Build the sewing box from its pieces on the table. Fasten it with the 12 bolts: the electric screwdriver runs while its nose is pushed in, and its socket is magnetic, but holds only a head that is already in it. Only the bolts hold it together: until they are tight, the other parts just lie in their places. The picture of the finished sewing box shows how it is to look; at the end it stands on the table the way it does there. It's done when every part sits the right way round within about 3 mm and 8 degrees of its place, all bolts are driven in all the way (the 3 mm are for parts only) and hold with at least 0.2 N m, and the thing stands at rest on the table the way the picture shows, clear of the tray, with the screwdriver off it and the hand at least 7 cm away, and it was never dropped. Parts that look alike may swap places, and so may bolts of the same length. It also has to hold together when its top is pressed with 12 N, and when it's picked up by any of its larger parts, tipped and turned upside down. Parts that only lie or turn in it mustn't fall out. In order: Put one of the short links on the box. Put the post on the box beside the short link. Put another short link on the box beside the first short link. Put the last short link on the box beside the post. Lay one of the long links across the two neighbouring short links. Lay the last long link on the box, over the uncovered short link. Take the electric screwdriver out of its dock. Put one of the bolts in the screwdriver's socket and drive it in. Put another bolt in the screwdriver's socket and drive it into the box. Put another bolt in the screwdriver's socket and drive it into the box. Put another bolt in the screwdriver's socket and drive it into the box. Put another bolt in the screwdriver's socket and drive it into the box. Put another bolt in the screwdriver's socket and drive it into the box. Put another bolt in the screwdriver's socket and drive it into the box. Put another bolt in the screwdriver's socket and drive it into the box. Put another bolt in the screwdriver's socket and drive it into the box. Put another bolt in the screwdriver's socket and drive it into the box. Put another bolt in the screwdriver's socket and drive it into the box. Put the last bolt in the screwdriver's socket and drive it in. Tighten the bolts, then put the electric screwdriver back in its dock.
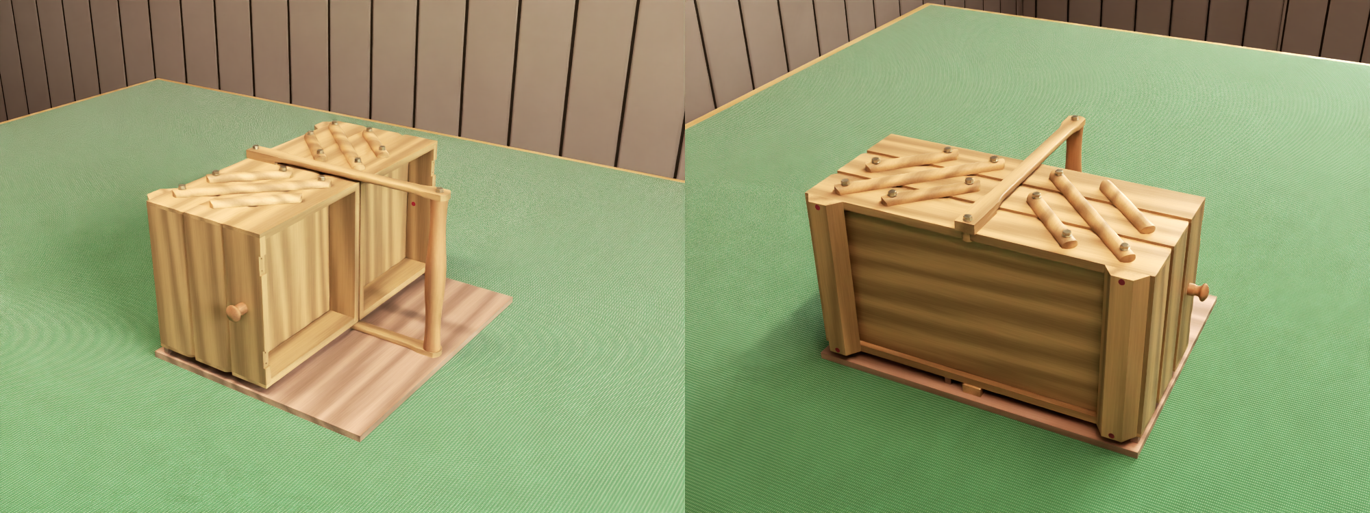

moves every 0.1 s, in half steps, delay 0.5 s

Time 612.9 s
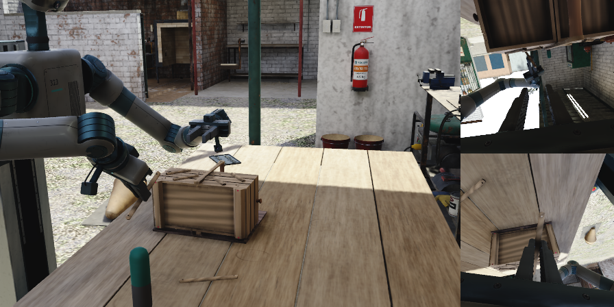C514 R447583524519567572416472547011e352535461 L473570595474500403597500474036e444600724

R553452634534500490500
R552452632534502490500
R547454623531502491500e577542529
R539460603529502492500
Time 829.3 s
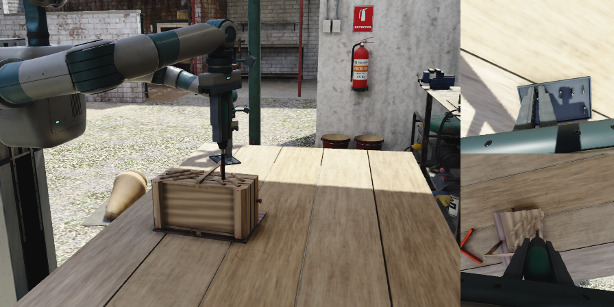C514 R493562556501600500443500418033e427508503 L501630758500600500533501406007e422537779

hold
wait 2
Re507528503
hold
hold
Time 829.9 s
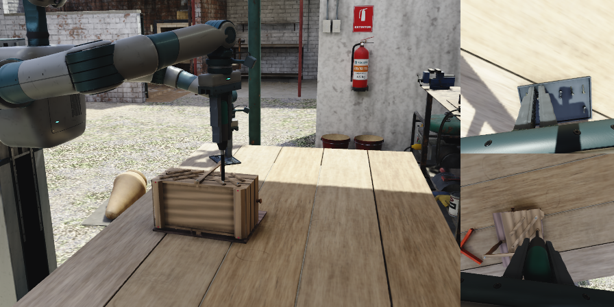C514 R493562556500600500443500418033e427509503 L501630758500600500533501406007e422537779

R498502499
hold
hold
hold
hold
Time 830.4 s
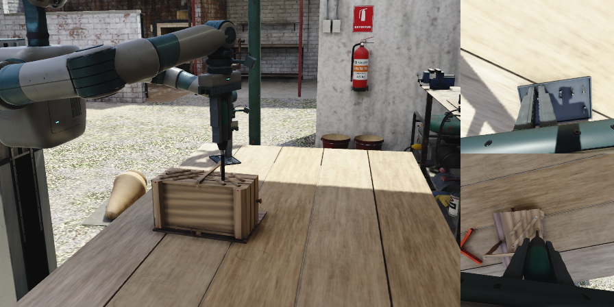C514 R493562556500600500443500418033e428511503 L501630758500600500533501406007e422537779

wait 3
R498506499
hold
hold
R498506499
hold
hold
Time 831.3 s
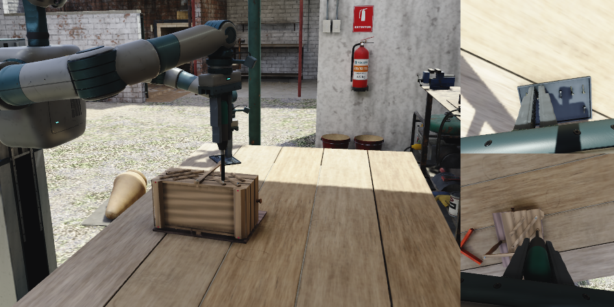C514 R493563556500600500443500418033e428512503 L501630758500600500533501406007e422537779

hold
hold
hold
hold
R496506498
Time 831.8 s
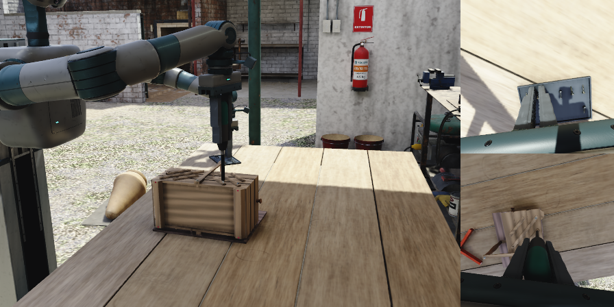C514 R493563556500600499443500418033e428512503 L501630758500600500533500406007e422537779

R496508498
hold
hold
hold
